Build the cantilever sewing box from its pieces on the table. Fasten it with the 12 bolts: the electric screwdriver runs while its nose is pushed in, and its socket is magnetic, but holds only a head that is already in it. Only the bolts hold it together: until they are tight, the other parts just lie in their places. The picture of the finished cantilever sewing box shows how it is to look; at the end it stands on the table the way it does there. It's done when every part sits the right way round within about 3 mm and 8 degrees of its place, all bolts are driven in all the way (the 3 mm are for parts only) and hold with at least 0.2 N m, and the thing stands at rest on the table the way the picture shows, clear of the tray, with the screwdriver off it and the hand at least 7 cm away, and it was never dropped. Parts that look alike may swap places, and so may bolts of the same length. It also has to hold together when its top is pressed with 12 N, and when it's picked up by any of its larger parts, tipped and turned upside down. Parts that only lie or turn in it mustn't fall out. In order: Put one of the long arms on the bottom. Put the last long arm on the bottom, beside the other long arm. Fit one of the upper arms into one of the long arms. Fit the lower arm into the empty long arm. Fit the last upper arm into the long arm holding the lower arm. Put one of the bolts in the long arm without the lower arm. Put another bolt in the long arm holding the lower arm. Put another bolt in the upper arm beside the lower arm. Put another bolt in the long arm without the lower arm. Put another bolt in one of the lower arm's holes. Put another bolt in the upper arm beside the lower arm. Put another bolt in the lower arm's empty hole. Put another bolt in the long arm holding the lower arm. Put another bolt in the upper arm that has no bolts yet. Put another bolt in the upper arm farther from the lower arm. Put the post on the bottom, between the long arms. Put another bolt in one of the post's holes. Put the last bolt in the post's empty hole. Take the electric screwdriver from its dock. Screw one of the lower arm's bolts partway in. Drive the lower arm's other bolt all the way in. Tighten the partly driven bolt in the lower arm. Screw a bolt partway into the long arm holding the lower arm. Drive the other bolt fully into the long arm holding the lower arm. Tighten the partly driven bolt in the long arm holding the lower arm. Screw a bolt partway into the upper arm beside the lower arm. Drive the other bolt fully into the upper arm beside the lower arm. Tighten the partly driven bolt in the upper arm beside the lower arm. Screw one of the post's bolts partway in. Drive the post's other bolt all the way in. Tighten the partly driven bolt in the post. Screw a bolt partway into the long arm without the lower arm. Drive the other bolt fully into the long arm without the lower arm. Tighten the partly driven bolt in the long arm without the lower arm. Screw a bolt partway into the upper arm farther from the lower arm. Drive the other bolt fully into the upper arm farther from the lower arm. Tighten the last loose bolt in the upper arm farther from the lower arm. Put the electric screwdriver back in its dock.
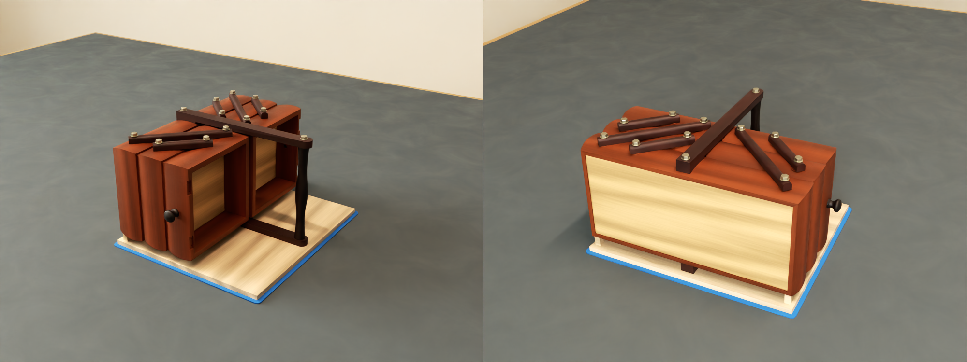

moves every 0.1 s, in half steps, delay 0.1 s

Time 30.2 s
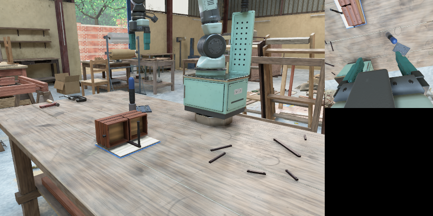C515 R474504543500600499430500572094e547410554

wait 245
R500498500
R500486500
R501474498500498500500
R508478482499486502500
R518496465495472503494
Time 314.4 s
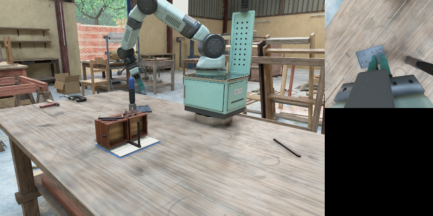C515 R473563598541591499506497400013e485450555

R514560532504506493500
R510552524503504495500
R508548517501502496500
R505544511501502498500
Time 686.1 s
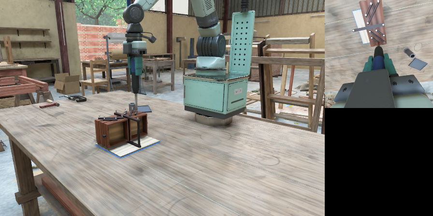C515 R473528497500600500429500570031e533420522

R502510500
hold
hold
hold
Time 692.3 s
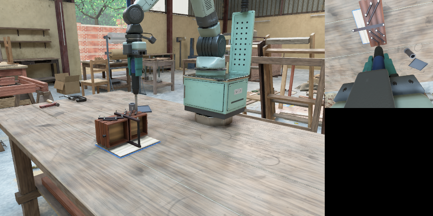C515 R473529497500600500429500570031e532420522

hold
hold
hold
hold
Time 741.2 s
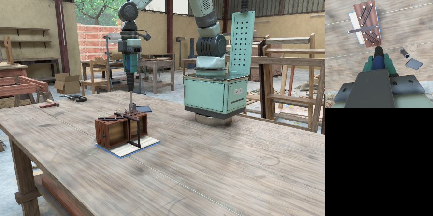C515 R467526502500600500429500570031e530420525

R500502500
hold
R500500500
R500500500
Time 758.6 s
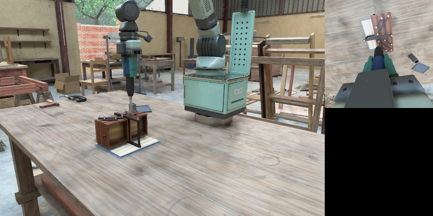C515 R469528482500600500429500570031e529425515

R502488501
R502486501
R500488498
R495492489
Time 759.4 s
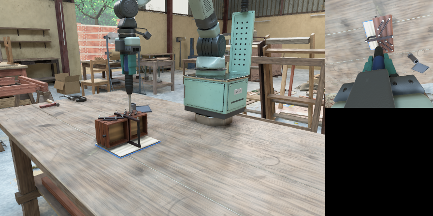C515 R468525479500600500429500570031e529425515

R497498495
hold
hold
hold
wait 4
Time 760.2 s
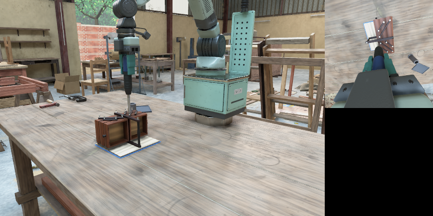C515 R468525478500600500429500570031e529426514

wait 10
R500498502
R499500504
R498500507
R498500509
R500500508
R500500508
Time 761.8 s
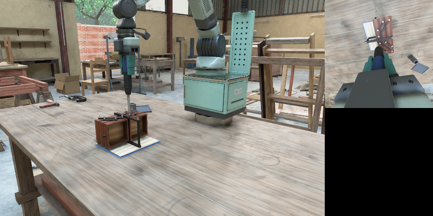C515 R467525479500600499429500570031e529425514

R500500508
R498500507
R499500504
R500500502
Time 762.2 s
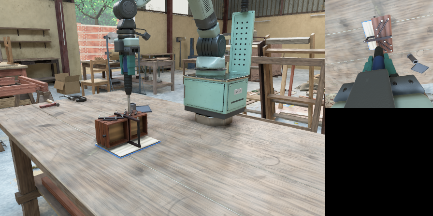C515 R467526480500600500429500570031e528425515

R500502500
hold
R500502500
hold
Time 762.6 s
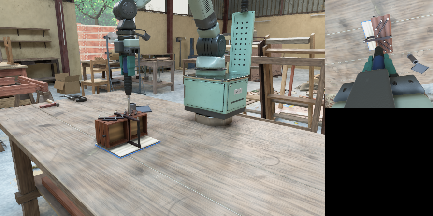C515 R467526481500600500429500570031e528425515

R500502500
hold
hold
R498500500
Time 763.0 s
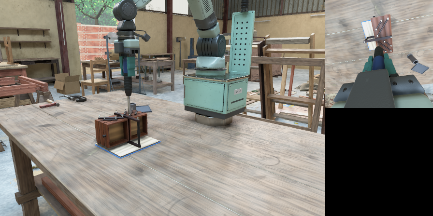C515 R467527481500600500429500570031e528425515

R500502500
R500502500
R500498500
hold
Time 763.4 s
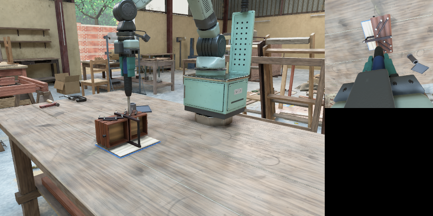C515 R467527481500600500429500570031e528426514

hold
hold
hold
hold
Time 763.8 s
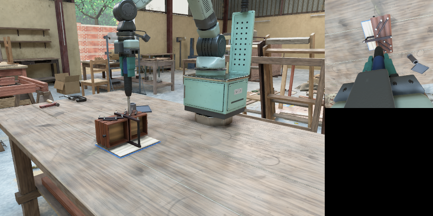C515 R467527481500600500429500570031e528426515

hold
hold
hold
hold
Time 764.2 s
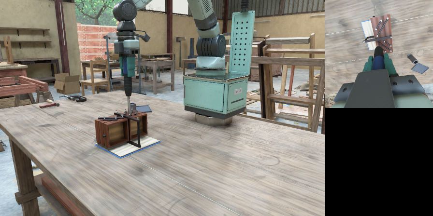C515 R467527481500600500429500570031e528426515

hold
R500500500
hold
hold
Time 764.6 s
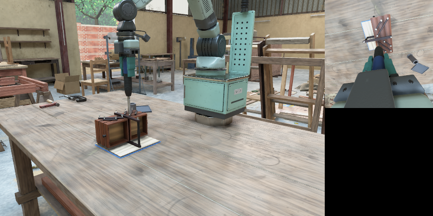C515 R467527481500600500429500570031e528426515

hold
hold
hold
hold
hold
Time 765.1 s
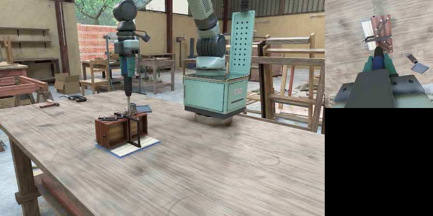C515 R467527481500600500429500570031e528426515

R500502500
R500504500
R500508500
R500510500
hold
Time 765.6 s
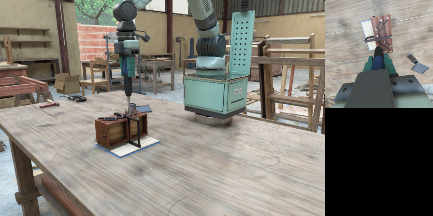C515 R467528481500600500429500570031e528426515

hold
R500506500
hold
hold
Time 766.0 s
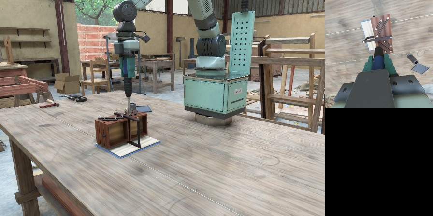C515 R467528481500600500429500570031e528426514

hold
hold
R502506500
hold
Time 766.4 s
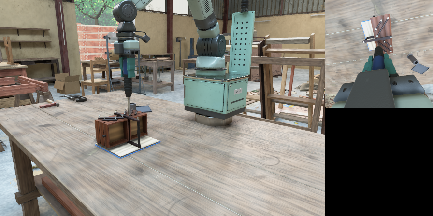C515 R467528481500600500429500570031e528426514

R500506500
hold
hold
hold
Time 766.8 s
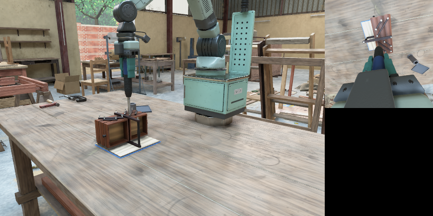C515 R467528481500600500429500570031e528426514

hold
hold
hold
R500502500
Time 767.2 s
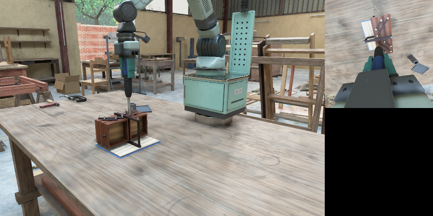C515 R467528481500600500429500570031e528426514

R500498500
R500498500
hold
hold
